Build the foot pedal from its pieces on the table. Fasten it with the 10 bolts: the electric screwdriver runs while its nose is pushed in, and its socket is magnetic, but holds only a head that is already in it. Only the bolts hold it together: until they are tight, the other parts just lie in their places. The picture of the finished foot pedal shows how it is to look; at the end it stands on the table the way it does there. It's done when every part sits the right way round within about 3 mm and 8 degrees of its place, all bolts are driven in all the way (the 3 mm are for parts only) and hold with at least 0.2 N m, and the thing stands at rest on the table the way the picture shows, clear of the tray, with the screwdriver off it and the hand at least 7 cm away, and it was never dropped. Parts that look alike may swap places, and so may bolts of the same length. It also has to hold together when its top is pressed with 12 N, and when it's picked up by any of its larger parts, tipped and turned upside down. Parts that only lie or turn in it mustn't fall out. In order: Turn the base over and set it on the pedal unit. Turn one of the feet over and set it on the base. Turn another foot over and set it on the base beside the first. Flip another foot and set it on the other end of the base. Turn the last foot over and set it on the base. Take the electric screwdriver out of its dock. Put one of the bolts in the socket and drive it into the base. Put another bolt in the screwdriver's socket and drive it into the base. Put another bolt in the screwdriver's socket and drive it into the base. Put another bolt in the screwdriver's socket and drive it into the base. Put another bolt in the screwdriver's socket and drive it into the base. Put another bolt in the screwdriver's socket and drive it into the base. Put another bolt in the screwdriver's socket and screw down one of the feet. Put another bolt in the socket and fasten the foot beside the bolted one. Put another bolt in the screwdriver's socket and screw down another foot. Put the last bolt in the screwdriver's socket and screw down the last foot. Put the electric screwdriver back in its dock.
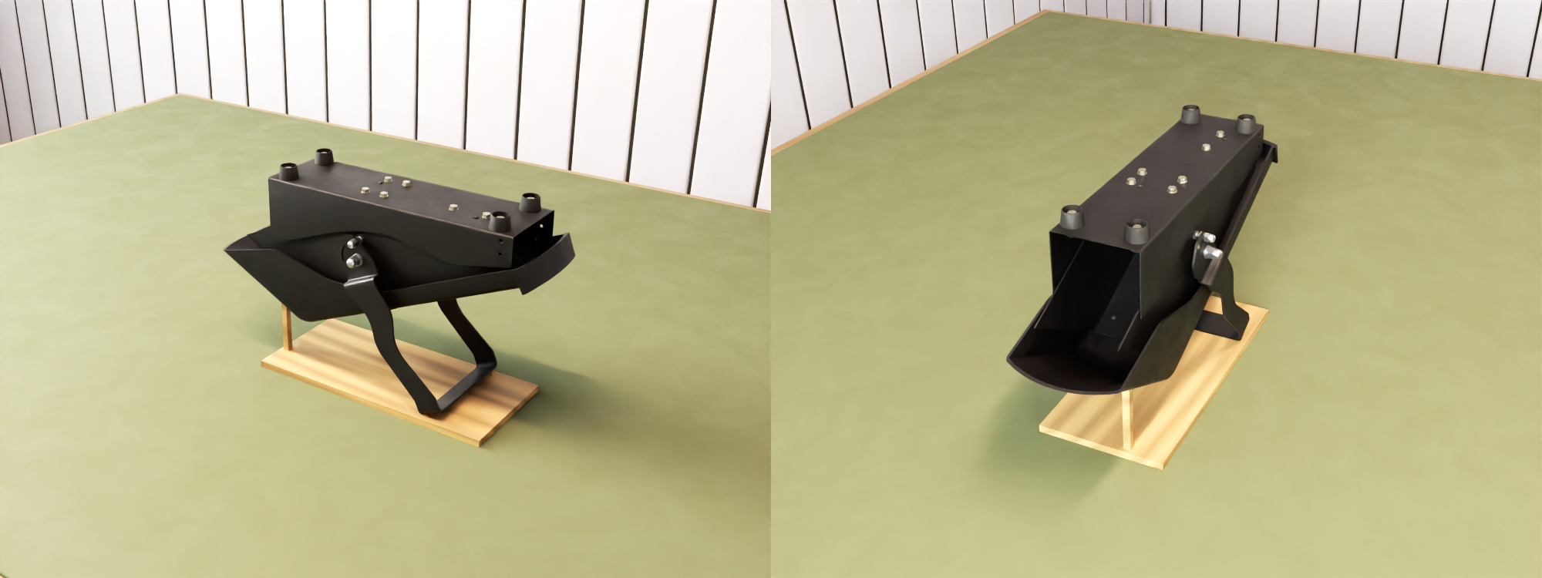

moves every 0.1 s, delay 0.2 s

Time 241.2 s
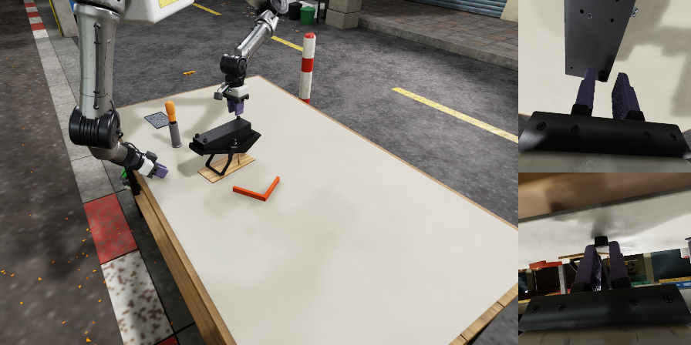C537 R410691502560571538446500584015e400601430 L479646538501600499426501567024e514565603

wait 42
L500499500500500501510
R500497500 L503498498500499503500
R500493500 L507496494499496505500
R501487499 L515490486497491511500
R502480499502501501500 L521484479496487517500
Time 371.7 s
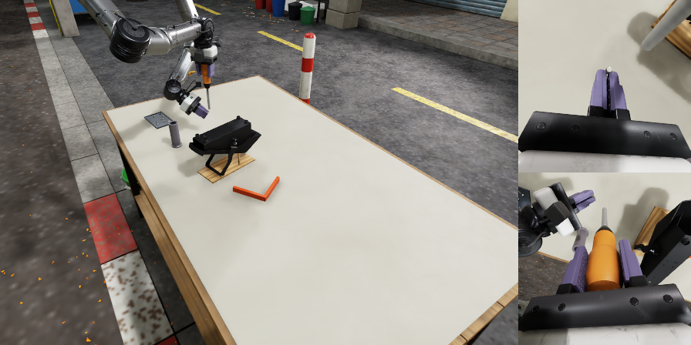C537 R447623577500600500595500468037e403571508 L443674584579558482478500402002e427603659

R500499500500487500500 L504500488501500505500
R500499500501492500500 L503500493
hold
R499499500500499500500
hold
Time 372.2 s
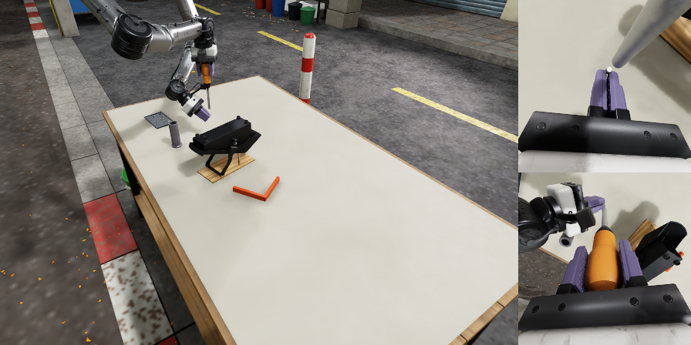C537 R447623577499600501600501493037e405568507 L445674578574565483478500402002e428602654

hold
hold
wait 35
L500498500500501501500
L500495500500502501500
L500491501500503500500
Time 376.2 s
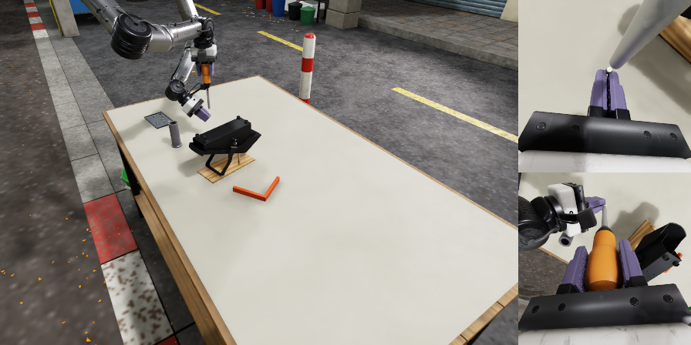C537 R447623577499600501600501494037e405568507 L445675578574565483478500402002e428602654

L500489501500505499500e510497507
L500490501500504499500
L501492500500503500500
L500494499500501500500
L500495499500499500500
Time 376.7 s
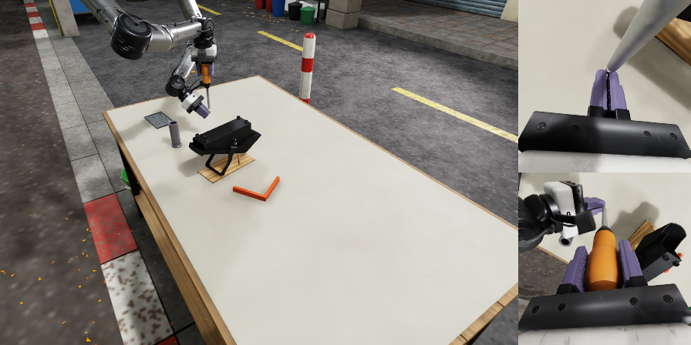C537 R447623577499600501600501494037e405568507 L445670578573565479472500404002e432601657

L500497499500496500500
L500499499500495500500
L500499500500494500500
L500499500500494500500
L500499499500494500500
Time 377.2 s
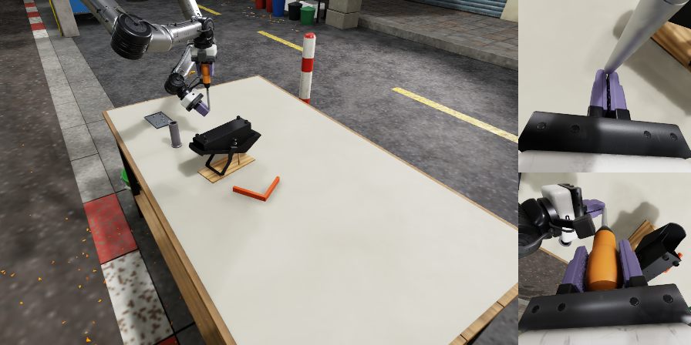C537 R447623577499600501600501494037e405568507 L445668578573565481475500403002e431601657

L500499499500495500500
L500499500500499500500
L500499501500503500500
L500499501500504500500
L500500501500504500500
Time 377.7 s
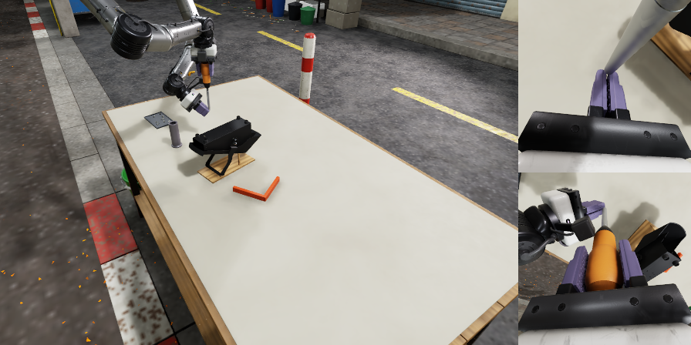C537 R447622577499600501600501494037e405568507 L445668577574566487483500401002e429602655

hold
hold
hold
hold
hold
hold
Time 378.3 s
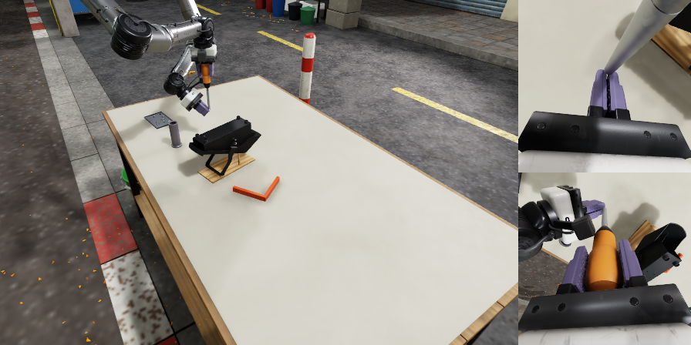C537 R447623577499600501600501494037e405568507 L445667578574566483478500402002e431602657

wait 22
L501500500500500500514
L501500500500500500508
hold
hold
L499500500500500500519
R500496500 L496500501
R501493498 L492500501
R504487493500501500500 L484500503501501501500e496501501
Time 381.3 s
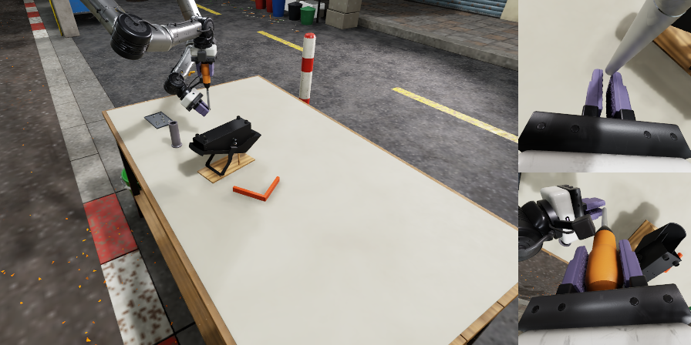C537 R447623577499600501600501494037e405568507 L445667578574566483478500402009e430602657

R508481485500503500500 L477502506501503504500
R515478474500506500500 L470505511503507511500
R520478465500509500500 L466508515506511518500e503498520
R522478459500510500500 L464509518508514522500
R522478458500509500500 L464509520510516524500
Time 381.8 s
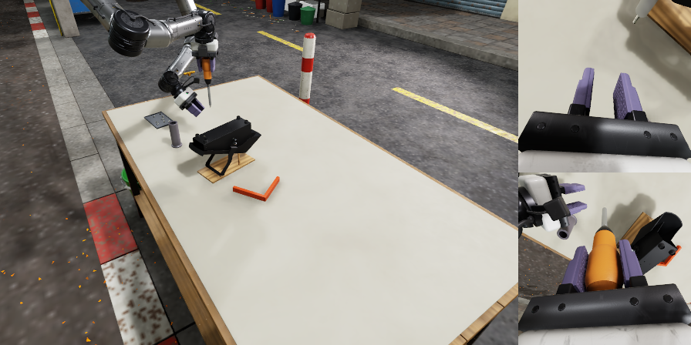C537 R450615570499600501599501490037e405564503 L435668581568571482473500404028e428602661

R522481457500510500500 L462509522512517525500e512493515
R522486456500510500500 L462509522513517524500
R523492454499511499500 L464508521514516522500e511496502
R523496454499511499500 L464508521514515521500
R522499456500510500500 L465508523516516520500
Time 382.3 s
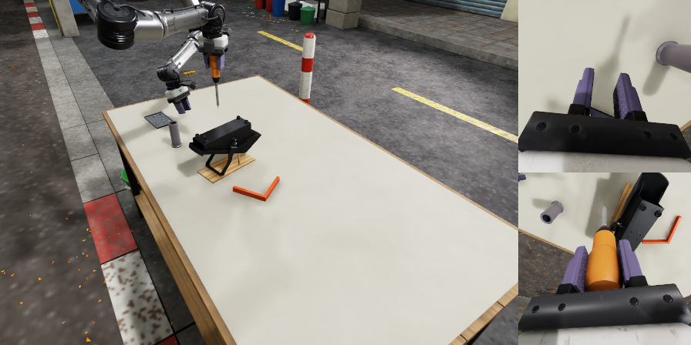C537 R462605548499600501596501472037e402556492 L415673592526595485446502416028e433599669

R521499459500509500500 L464507524519516520500
R516502467499507500500 L464507525520517519500e500502483
R512504477500504499500 L465506525521517518500
R509507486 L467507525522516516500
R506507489500500500500 L469508522520515514500
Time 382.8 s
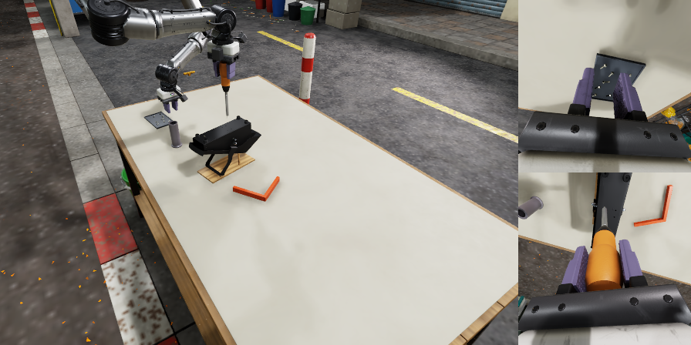C537 R472605525499600501589501455037e400552488 L395677605490599514423502436028e435599666

R503505493 L478510515515511510500
R502502497 L488512509509506506500
R502500499 L495510504
L498506501501501500500
L500503500
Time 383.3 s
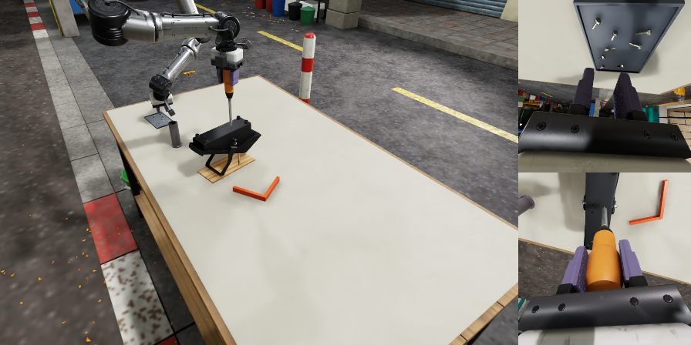C537 R475608520500600501589501454037e400552489 L382682616477586546411501455028e428602656

L500501499500500500500
hold
hold
hold
hold
hold
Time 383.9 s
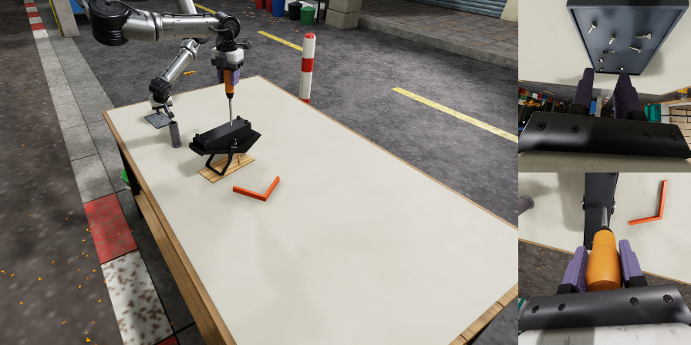C537 R475608520500600501589500454037e401552489 L381684616477585547410501456028e427603655

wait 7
R500499500
hold
hold
hold
hold
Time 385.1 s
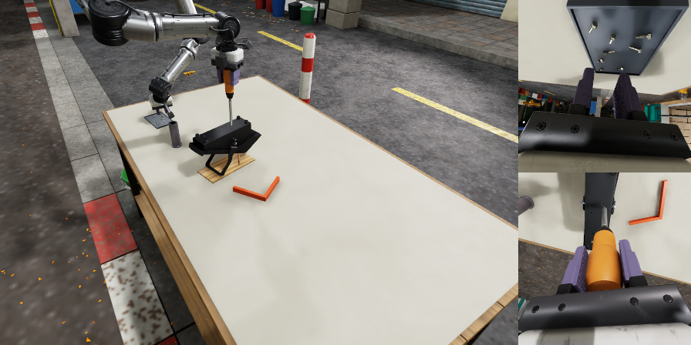C537 R475608520500600501589500454037e401552489 L381684616478585547410501456028e427603655

hold
hold
hold
hold
hold
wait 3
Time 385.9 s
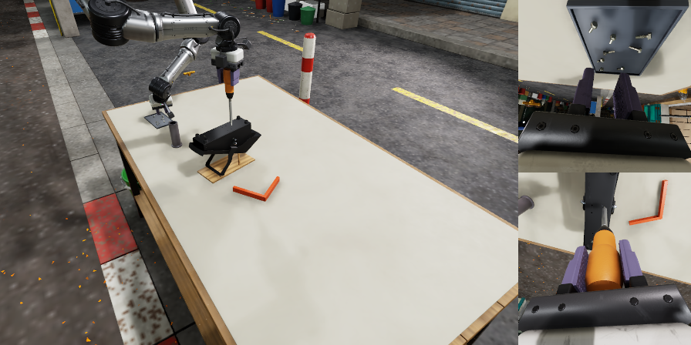C537 R475608520500600501589500454037e401552489 L381684616478585547410501456028e427603655

hold
hold
hold
hold
hold
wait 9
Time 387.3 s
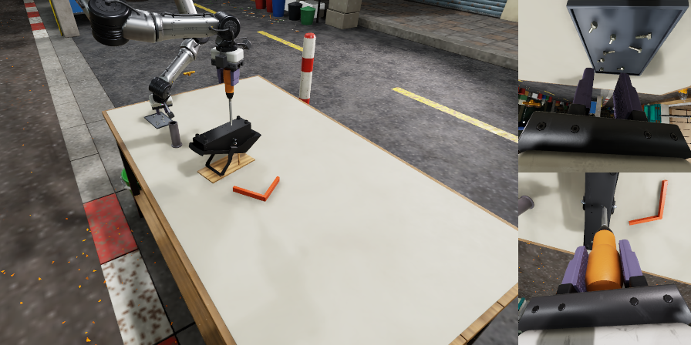C537 R475608520500600501589500454037e401552489 L381684616478585547410501456028e427603655

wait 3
L500500500500500500482
L501501500
R500500499 L501503500
R500503498 L500507500500501500500
R500505497 L500510500500502500500
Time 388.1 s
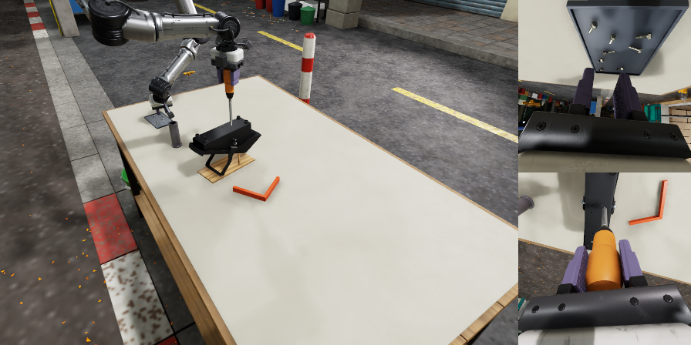C537 R475608520500600501589500454037e401552489 L381684616478585547410501456028e427603655

R500505498 L500513500500502500500
R500503499 L501514500500502500500
R500502499 L501512499
R500502499 L500510499500501500500
R500502499 L500509499
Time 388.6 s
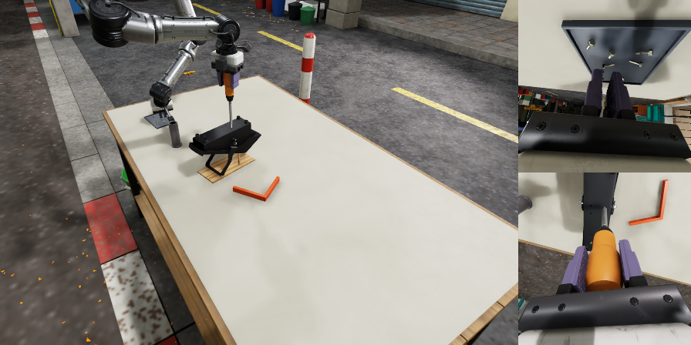C537 R475611519500600501589501454037e400553489 L382689616479585548409501458010e424604652

L500507499
R500500499e501497499 L500504499
R500500500 L500502500500500500490
L500501500
hold
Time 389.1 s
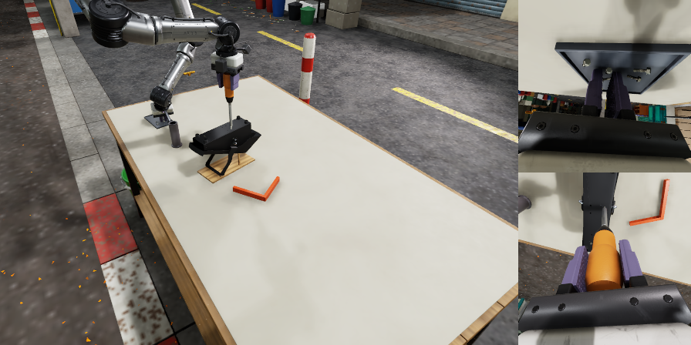C537 R475612519500600501589501454037e400553489 L382694616479585548409501459010e422604650

hold
hold
hold
hold
hold
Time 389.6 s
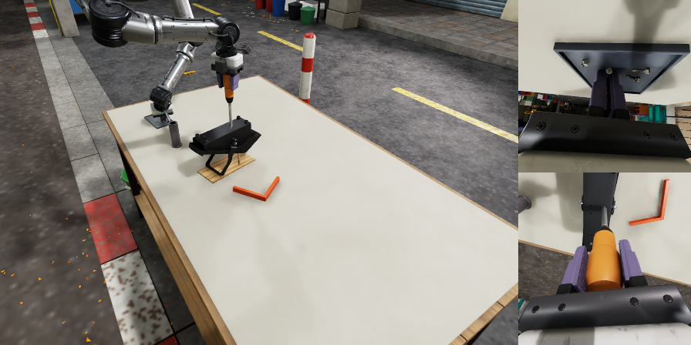C537 R475612519500600501589501454037e400553489 L381694615479585548409501459002e422604650

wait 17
L501500500
R501500500 L501497500
L501493500e507498502
R500500500 L501488500499500499500
L504485499498499498500
L511485495493495496500
L520487490487491493500
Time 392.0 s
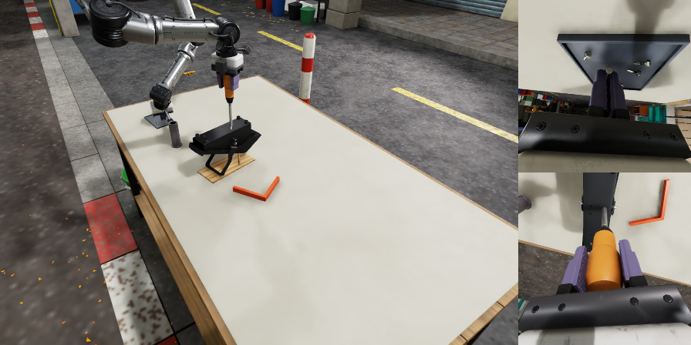C537 R475612519500600501589501454037e400553489 L382691615480585548409501459002e424603651

L528491484482487489500
L532494480479485486500
L534495481479485485500
L535495482480485484500e508494521
L536494482481485482500
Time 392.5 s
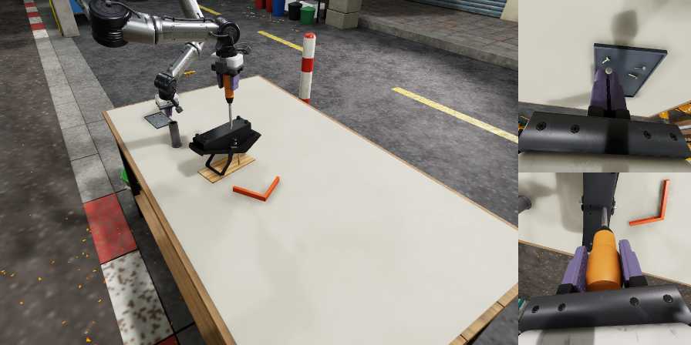C537 R475612519500600501589501454037e400553489 L393685609487597522418502443002e432601662

L537493481481484481500
L535494483483485480500
L535494485484485479500e492502507
L537492483485484478500
R501499500 L539491483486484476500
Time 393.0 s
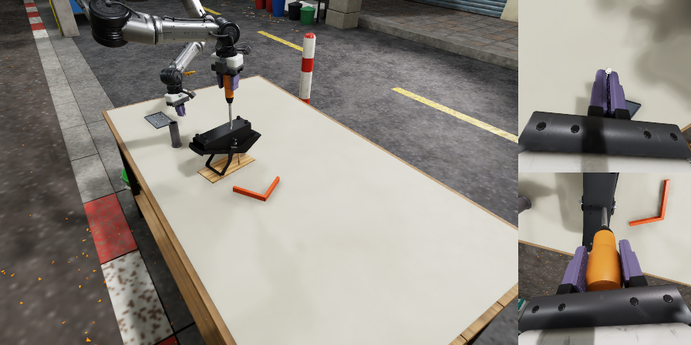C537 R475612519500600501589501454037e400553489 L412681599518598488438502422002e433599671

L538491484488484475500
L537491485489484475500e488507484
L535490486491485476500
L531491488493487479500
L521494492495491485500
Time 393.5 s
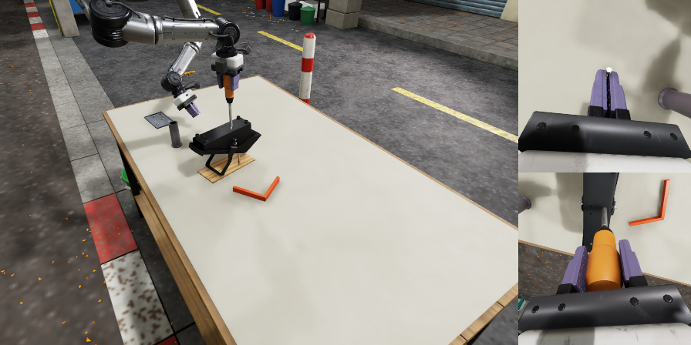C537 R475612519500600501589501454037e400553489 L432677590561576477464501407002e427602669

L513496496497495491500
L506498499499497495500
hold
hold
hold
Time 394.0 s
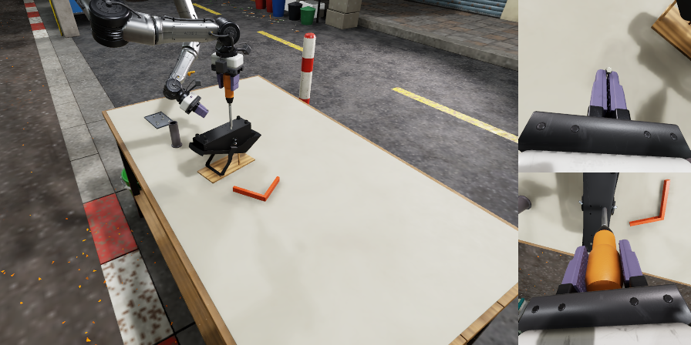C537 R475612519500600501589501454037e400553489 L442674586580557481478499402002e424603662

hold
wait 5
R500500500
R500501500
R500503500
R501503500
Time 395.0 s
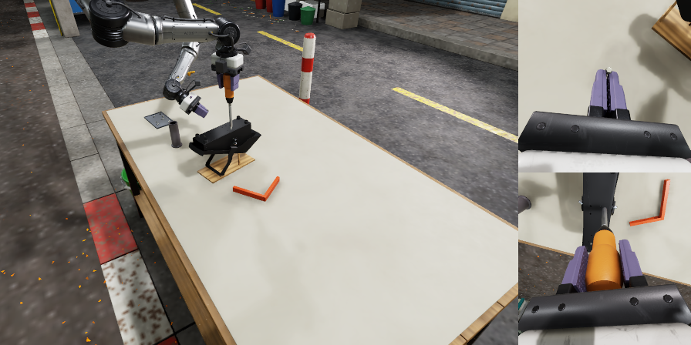C537 R475612519500600501589501454037e400553489 L442674586581556482478500402002e424604662

R501503500
R501502500
R500503500
R500504500
R500505500
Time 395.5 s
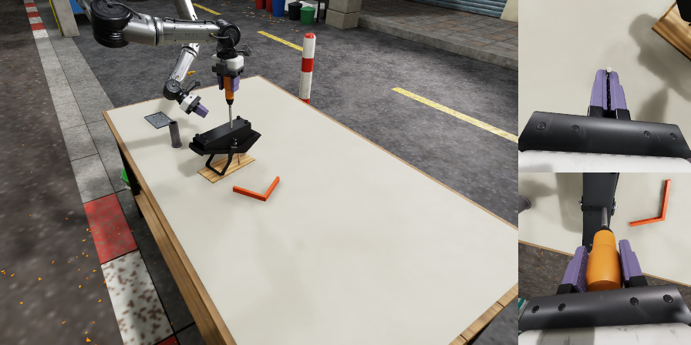C537 R475614519499600501589501454037e401554490 L442674586581556482478500402002e424604662

L500500500
R500504500
hold
R499504500
R499504500
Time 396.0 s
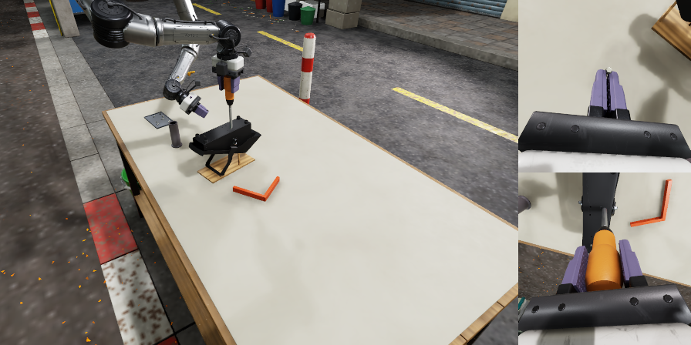C537 R475614519499600501589501454037e401554490 L442674586581556482478500402002e424604661

hold
hold
hold
R499504500
hold
